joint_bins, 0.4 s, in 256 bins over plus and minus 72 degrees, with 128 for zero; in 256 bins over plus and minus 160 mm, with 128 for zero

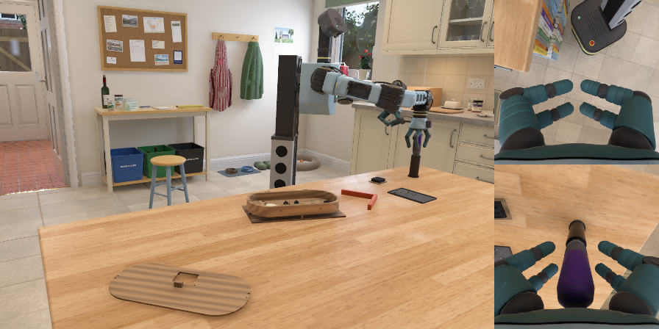R joints 78 24 -86 88 77 -90 9, 493 -69 895, 2 -4 -100, 57 82 -2, 54, tips 18 -35 118, 19 35 118, -19 35 118, -19 -35 118. L joints 32 63 -27 107 91 -103 3, 402 292 930, -18 -30 -94, -87 50 0, 8, tips 19 12 109, 19 -12 109, -19 -12 109, -19 12 109. Torso joints 690. Base. Camera 164 -1888 1228, -23 94 -25, 97 25 2

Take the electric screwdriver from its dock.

128 128 125 128 128 131 128 123 128 128 128 128 128 128 128 128 128 128 128 128 128 128 128 128 128 128 128 18 128 128 128 128 128 128 128 128 128 128 128 128 128 128 128 128
